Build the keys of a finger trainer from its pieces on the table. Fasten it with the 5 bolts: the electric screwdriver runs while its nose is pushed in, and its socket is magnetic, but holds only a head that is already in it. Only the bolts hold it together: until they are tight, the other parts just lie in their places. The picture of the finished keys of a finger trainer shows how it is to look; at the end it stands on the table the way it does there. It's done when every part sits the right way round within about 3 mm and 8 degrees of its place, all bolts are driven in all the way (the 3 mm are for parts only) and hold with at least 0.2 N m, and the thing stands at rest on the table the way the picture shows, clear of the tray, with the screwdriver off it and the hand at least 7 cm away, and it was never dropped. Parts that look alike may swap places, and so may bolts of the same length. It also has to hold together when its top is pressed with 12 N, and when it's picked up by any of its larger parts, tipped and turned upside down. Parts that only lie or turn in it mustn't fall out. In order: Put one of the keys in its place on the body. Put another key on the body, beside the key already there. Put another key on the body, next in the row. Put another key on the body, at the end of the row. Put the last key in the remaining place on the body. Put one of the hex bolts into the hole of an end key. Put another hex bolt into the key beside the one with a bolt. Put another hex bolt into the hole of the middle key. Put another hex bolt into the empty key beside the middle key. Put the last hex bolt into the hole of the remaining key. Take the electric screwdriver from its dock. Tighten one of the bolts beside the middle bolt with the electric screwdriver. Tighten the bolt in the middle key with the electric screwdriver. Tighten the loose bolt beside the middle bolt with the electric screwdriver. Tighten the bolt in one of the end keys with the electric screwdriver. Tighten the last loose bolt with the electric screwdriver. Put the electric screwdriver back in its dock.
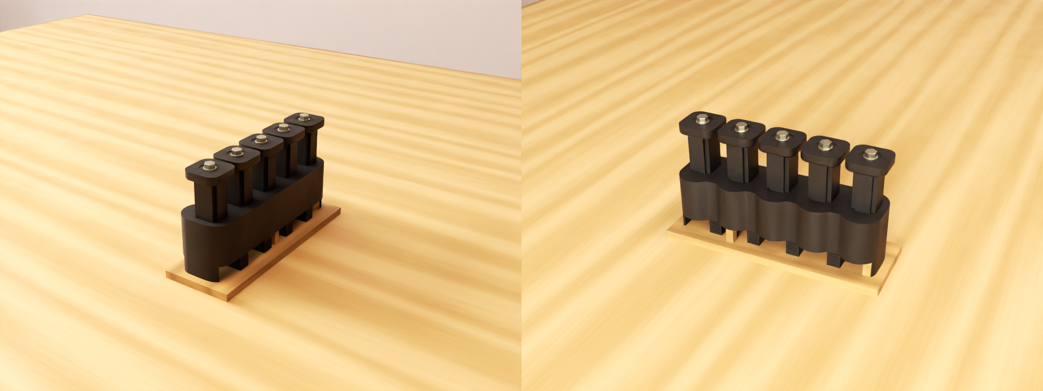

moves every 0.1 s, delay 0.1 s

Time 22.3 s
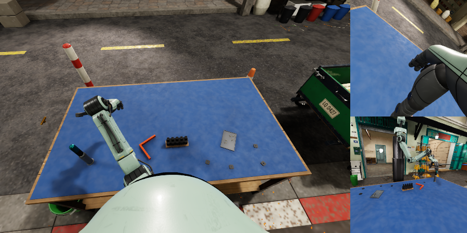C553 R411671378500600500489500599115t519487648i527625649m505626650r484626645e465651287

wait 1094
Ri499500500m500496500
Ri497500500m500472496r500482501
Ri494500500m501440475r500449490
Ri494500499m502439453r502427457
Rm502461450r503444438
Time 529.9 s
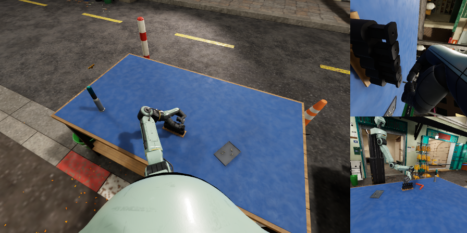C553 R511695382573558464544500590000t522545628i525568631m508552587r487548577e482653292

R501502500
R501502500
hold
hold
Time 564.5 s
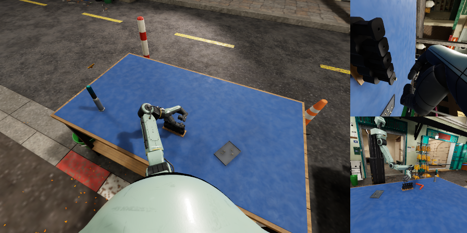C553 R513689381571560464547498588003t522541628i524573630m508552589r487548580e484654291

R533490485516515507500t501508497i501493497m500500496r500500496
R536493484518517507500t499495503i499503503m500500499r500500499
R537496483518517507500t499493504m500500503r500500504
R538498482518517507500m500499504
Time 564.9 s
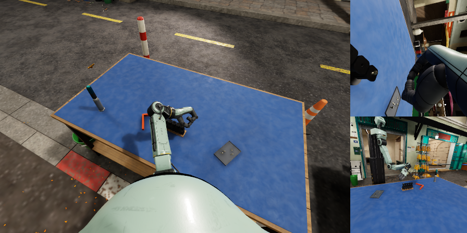C553 R528685375554578468568482571000t523546627i525568629m508552585r487548576e492658284

R537500481519517507500m500500503
R537501480519517507500m500500502
R537502481518517507500
R538504483518517507500
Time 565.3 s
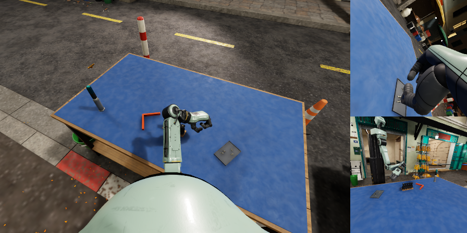C553 R542686368538590478584475547001t522542629i524571631m508552589r487548580e497661278

R537507483518516507500
R536509482519516507500
R536512480519517507500
R536515479519517507500
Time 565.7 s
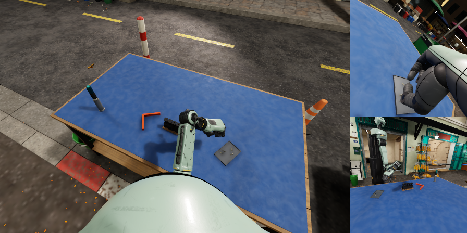C553 R558689361523597498596477517001t522541629i524571631m508552589r487548580e502663271

R536520480518517507500
R536525480518516507500
R533530482517515506500
R528534484515513505500
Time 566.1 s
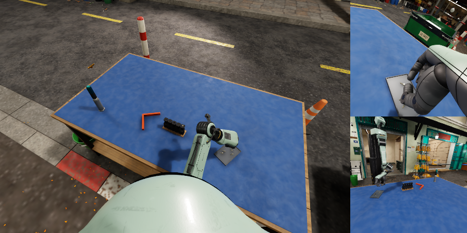C553 R574698353513597521599489486001t522541629i524571631m508552589r487548580e505665263

R520533488510509504500
R511530493506506502500
R505523497
R501516499501501500500
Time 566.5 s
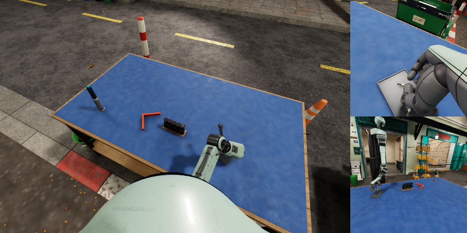C553 R583712348511593535596500470001t522541629i524571631m508552589r487548580e505666258

R500509500
hold
hold
R499500500
